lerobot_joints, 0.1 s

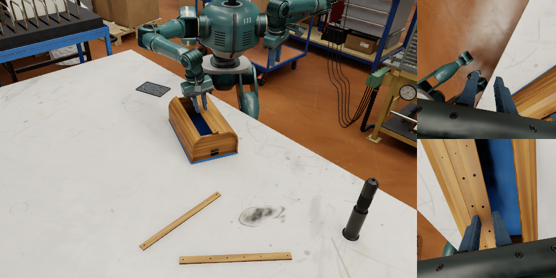R joints 101 33 -97 70 -73 89 21, 560 -182 890, -4 16 -99, 26 -95 -17, 21. L joints 125 19 -106 75 -56 105 99, 469 111 1038, -11 11 -99, 72 -68 -16, 27. Torso joints 260. Base. Camera 1679 -259 1586, -80 8 -60, 9 100 1
{"right_j1.pos": 100.6, "right_j2.pos": 32.5, "right_j3.pos": -97.1, "right_j4.pos": 69.8, "right_j5.pos": -72.5, "right_j6.pos": 88.6, "right_j7.pos": 21.3, "right_grip.pos": 19, "left_j1.pos": 125.0, "left_j2.pos": 19.4, "left_j3.pos": -105.9, "left_j4.pos": 74.6, "left_j5.pos": -56.0, "left_j6.pos": 104.9, "left_j7.pos": 98.9, "left_grip.pos": 25, "t1.pos": 260.1, "forward.pos": 0.0, "left.pos": 0.0, "turn_left.pos": 0.0}

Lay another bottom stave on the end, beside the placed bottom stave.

{"right_j1.pos": 100.4, "right_j2.pos": 32.5, "right_j3.pos": -97.2, "right_j4.pos": 69.5, "right_j5.pos": -72.6, "right_j6.pos": 88.5, "right_j7.pos": 21.0, "right_grip.pos": 18, "left_j1.pos": 125.0, "left_j2.pos": 19.4, "left_j3.pos": -105.9, "left_j4.pos": 74.6, "left_j5.pos": -56.1, "left_j6.pos": 104.9, "left_j7.pos": 98.9, "left_grip.pos": 25, "t1.pos": 260.1, "forward.pos": 0.3, "left.pos": 0.1, "turn_left.pos": 0.0}
